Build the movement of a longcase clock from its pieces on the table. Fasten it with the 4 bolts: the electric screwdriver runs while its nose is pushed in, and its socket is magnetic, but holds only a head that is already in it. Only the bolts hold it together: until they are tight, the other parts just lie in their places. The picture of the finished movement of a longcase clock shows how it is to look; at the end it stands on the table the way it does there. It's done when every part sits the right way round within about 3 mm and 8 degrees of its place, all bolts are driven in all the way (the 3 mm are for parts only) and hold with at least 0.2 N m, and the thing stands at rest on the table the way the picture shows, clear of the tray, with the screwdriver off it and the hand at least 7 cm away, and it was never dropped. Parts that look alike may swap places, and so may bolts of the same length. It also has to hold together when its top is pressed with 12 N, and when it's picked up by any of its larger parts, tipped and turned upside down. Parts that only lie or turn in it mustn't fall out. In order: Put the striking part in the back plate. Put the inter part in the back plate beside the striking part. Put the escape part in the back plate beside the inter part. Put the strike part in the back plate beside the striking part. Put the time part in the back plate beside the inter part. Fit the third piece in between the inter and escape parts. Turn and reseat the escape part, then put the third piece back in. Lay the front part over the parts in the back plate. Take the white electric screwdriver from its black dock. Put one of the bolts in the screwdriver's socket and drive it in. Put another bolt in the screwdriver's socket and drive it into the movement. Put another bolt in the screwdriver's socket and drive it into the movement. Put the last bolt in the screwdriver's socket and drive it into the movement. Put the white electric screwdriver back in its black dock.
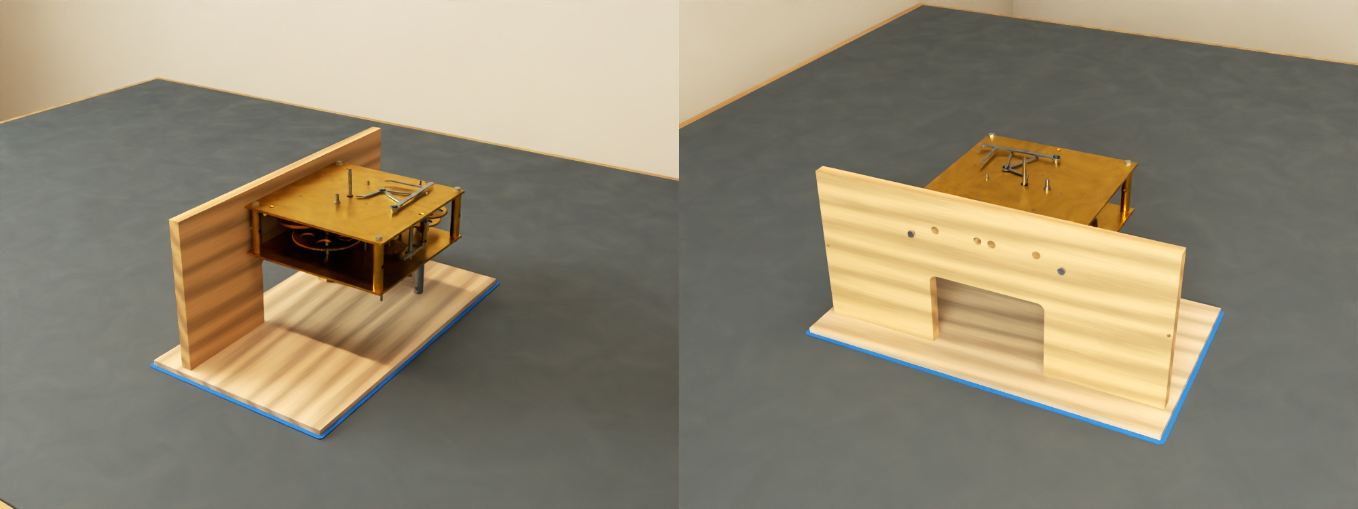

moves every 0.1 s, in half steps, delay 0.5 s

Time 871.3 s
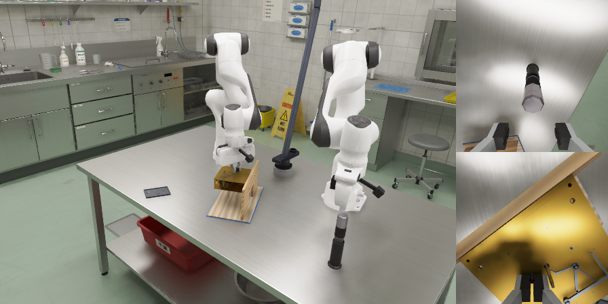C523 R515679624508599486422498438003e501552715 L600654512500600501453501412052e620549617

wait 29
R500502500
hold
hold
hold
hold
hold
hold
hold
hold
hold
hold
R500504500500500500514
R500504500500500500506
hold
hold
hold
hold
hold
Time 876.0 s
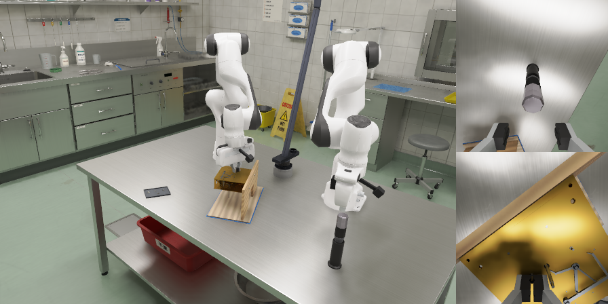C523 R515679624509599486422498437003e501552715 L600654512500600501453501412052e620549617

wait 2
R500500500
R500494500
R500482500
R502466499
R503456501
R501456502
R498464501500500500516
R497478499
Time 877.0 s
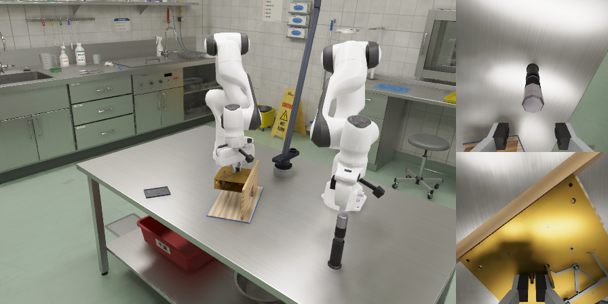C523 R515679624509599486422498437008e501552715 L600654512500600501453501412052e620549617

R500492500
hold
hold
hold
hold
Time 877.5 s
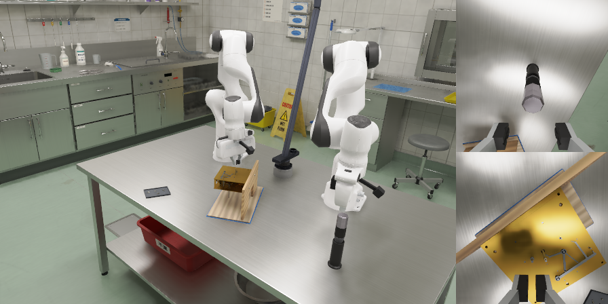C523 R515669624509599485422498437008e507550724 L600654512500600501453501412052e620549617

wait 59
L500504500500506500500
L499510498500514500500
L500516500500522500500
L500520500500528500500
L500524500500532500500
L500526500500532500500
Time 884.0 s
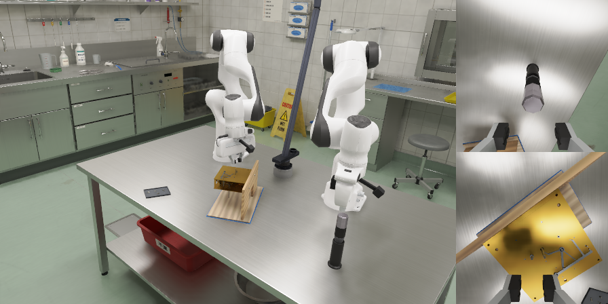C523 R515668624509599486422498437024e507550725 L600654512500600501453501412052e620549617

L500530500500526500500
L499532498500520500500
L499536498500512500500
L500536500
L500536500
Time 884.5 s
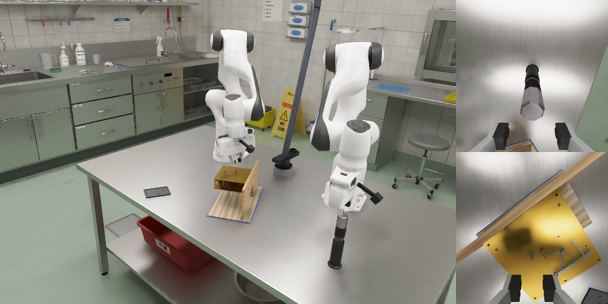C523 R515668624509599486422498437024e507550725 L600658512501600501436501424052e622549613

L500532500
L501522502
hold
L500500500
hold
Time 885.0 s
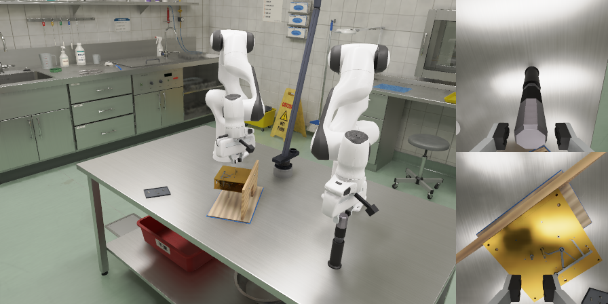C523 R515668624509599486422498437024e507550725 L600667512501600501424502435052e625550606

L500500500500500500460
L500500500500500500460
L500500500500500500460
L500500500500500500465
hold
hold
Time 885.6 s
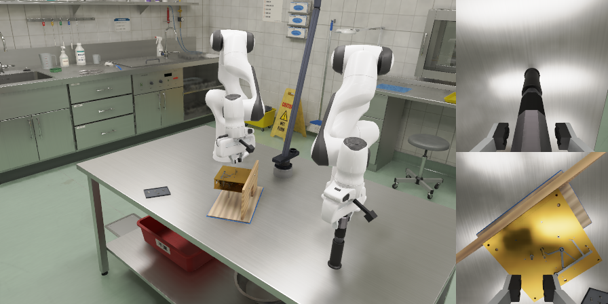C523 R515668624509599486422498437024e507550725 L600671512501600501424501435052e627550602

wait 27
L500498500
R484498500503506501500 L500482500
R463496503503512501505 L500462500
R433496503503522498500 L499438498e476496550
R413498505505528497503 L498428497
R398500507508532498500 L498426497
R398504507509532500500 L500428500
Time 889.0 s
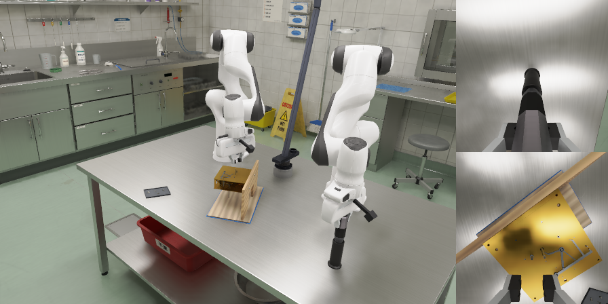C523 R515668624509599486422498437024e507550725 L600671512501600501424501435033e627550602

R397508508507532501500 L498428501
R397510508507532501500 L495428498
R396514506505532502500 L469434502500496500500e484504532
R395520509505532502503 L438438508500494500500
R397522508505534502500 L415446520499494498500
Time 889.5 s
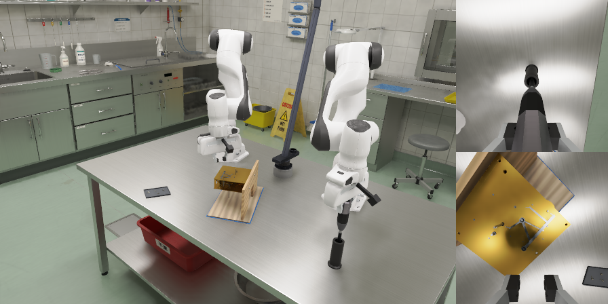C523 R494667625507599489410502457027e505550725 L600655511501600501424501435033e622549614

R398524507505534502500 L408452529500492500500
R401530508505532502500 L408458541500492500500
R402534509505532502500 L410462548501492502500e485508534
R404538509505532502500e452524468 L411466557501494502500
R404542509505534502500 L415468562500492500500
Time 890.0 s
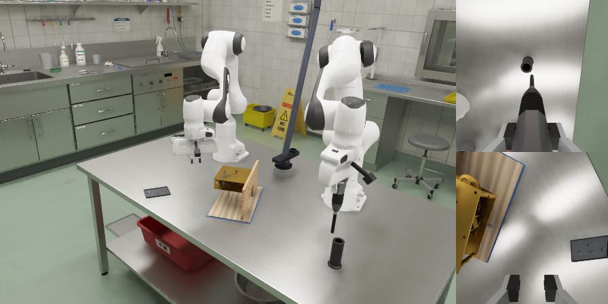C523 R467671627504600493401503485027e496551720 L591638513501600501426501432033e618550624

R411550505504532502500 L419472564500492500500
R416556502504532502500 L423474567500494500500e494510538
R434552501504526502500 L423478571501494502500
R451540503502520503500 L422478574500492500500
R475522500 L422480574500492500500e494510531
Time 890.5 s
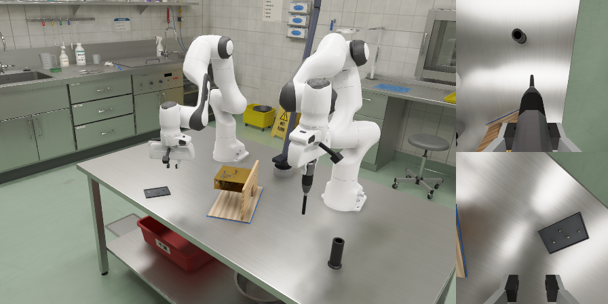C523 R441680629502600498401503516030e482556713 L567628525501600501432501427033e615552632

R493510499 L425482575500492500500
R501500497499500503500 L427482578501492502500e497512527
L429482582501494502500
R500498500500500500500 L432482582501494502500e499512526
R500500500 L434484583500492500500
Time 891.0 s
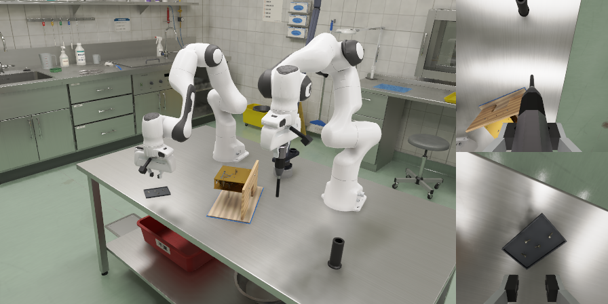C523 R423692630501600501408500540030e470564704 L547622544501600500438501422033e614554642

L439488587500492500500e498512524
L443490590500494500500
L447492594501494502500e501514530
L453492596501492502500
L462496600500492500500
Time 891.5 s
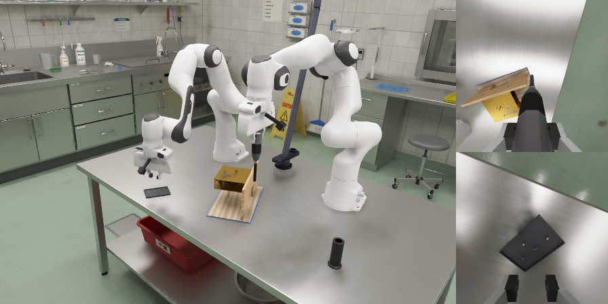C523 R422693630500600501408500540030e469565703 L528618565501600500443501418033e613557649

L474498600500494500500e513518536
L485502584500494500500
L493500561
L500500532503498501500
L501498513
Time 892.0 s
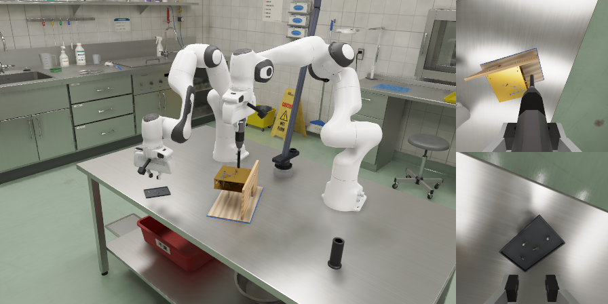C523 R422693630500600501408500540030e469565703 L514616589501600500450501413033e613561657

hold
hold
hold
Le507490487
Le521470460
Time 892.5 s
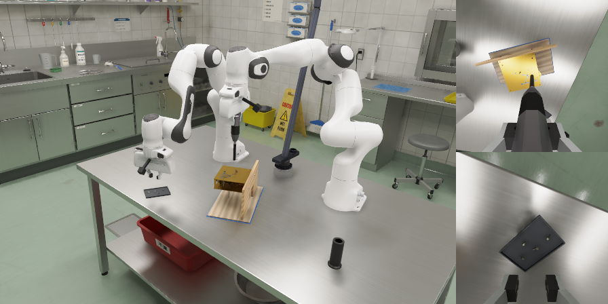C523 R422693630500600501408500540030e469565703 L511617606501600501453501412033e616564664

Le531456437
Le532456427
Le528462427
Le522468430
Le519474432
Le516480438
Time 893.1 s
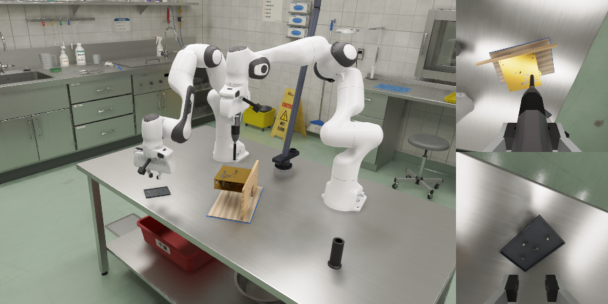C523 R422693630500600501408500540030e469565703 L511617606500600501454501411033e619561660

Le512484445
Le509488451
Le508492457
Le505494460
Le504494466
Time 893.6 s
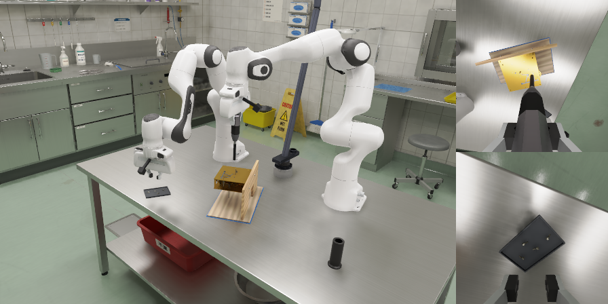C523 R422693630500600501408500540030e469565703 L511617606500600501453501412033e626552642

Le503496469
Le502498471
Le503498473
Le502498476
Le502498476
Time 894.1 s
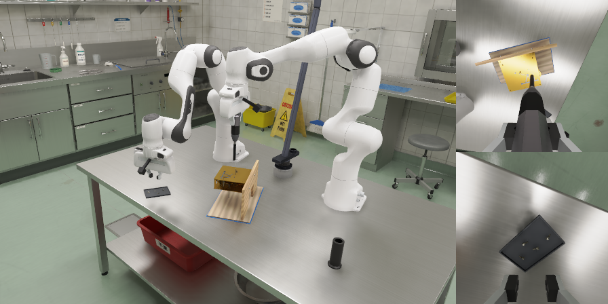C523 R422693630500600501408500540030e469565703 L511617606500600501453501412033e628549630

hold
hold
hold
hold
hold
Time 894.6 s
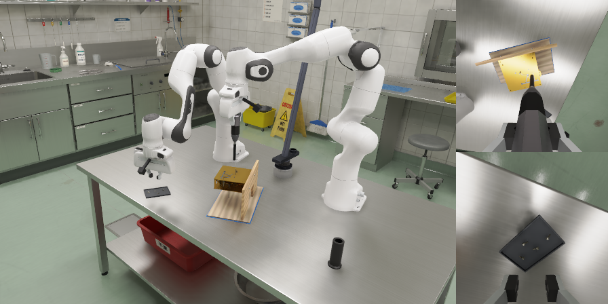C523 R422693630500600501408500540030e469565703 L511617606500600501453501412033e629548622

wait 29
R500500500500502500503
R500502500500508500500
R501504497500516500493
R500508496500524500500
R501510493500534500483
R502514495500544500500
R503516494500552500496
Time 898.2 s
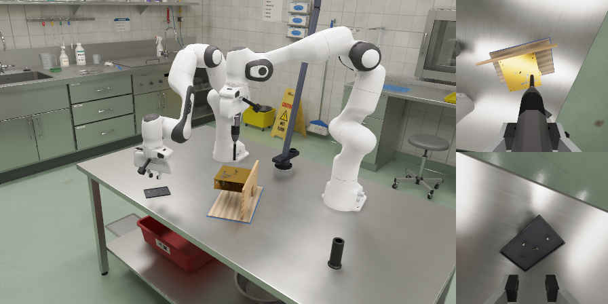C523 R422693630500600501408500540030e469565703 L511617606501600501453501412033e629548620

R502520496500556500500
R502518495500558500500
R501518497501554502500
R501518497501548502500
R501522497500540500500
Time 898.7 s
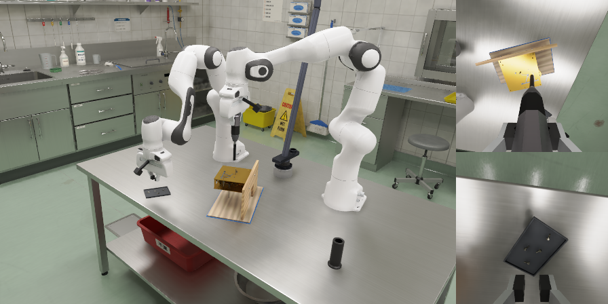C523 R422695629500600501422500563016e470566701 L511617606501600501453501412033e629548620

R498526497498530501503
R500534500500516500500
R500534500500506500500
R498522501500500500497
hold
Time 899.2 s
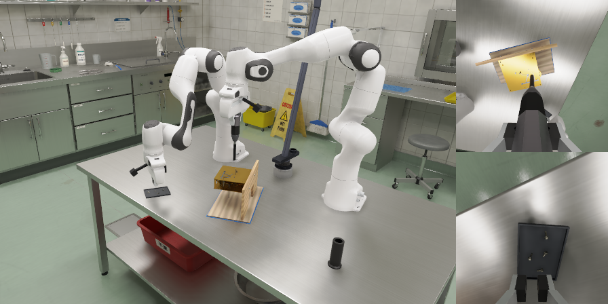C523 R423700628500600501463499593012e471569696 L511617606501600501453501412033e629548620

hold
hold
hold
hold
hold
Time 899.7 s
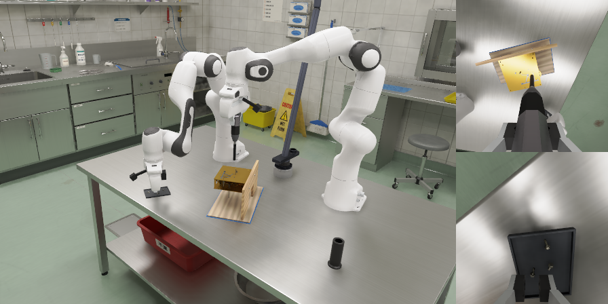C523 R422707627501600501477499597015e469573692 L511617606501600501453501412033e629548620

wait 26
R501502502
R503506501
R501512502500502500500
R500514500
R498510501
hold
hold
hold
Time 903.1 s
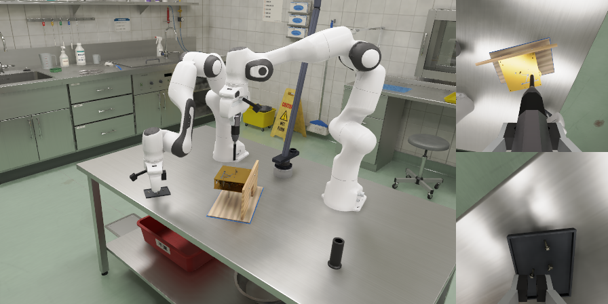C523 R423708627501600501477499597009e469574692 L511617606501600501453501412033e629548620

hold
hold
hold
hold
hold
R500502500
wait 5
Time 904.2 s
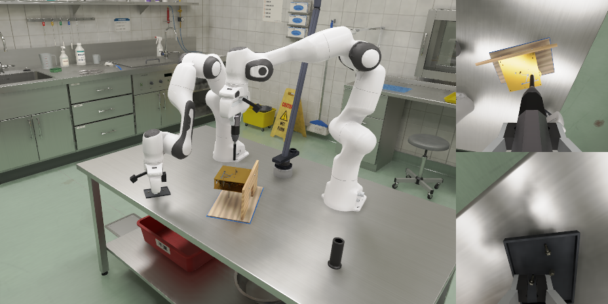C523 R423710628501600501477499597009e468575691 L511617606501600501453501412033e629548620

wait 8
R500500500499500503500
R498502501501500506500
R498504501502498508500
R501510502
R503512501502500503500
hold
hold
hold
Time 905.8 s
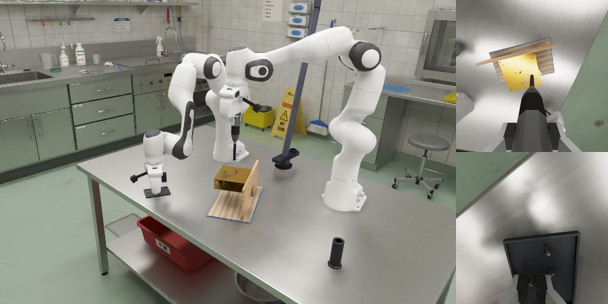C523 R422710628499600501477499597009e469575690 L511617606501600501453501412033e629548620

hold
hold
hold
R500502500
hold
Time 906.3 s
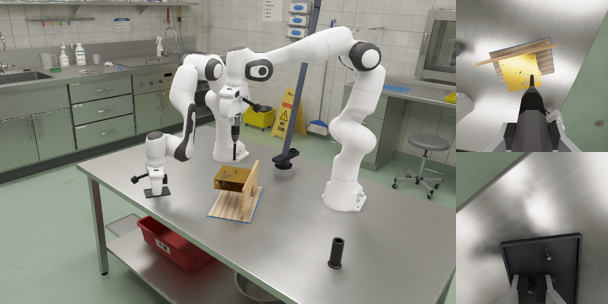C523 R422712628496600502477497597009e470576688 L511617606501600501453501412033e629548620

R500504500
hold
hold
hold
hold
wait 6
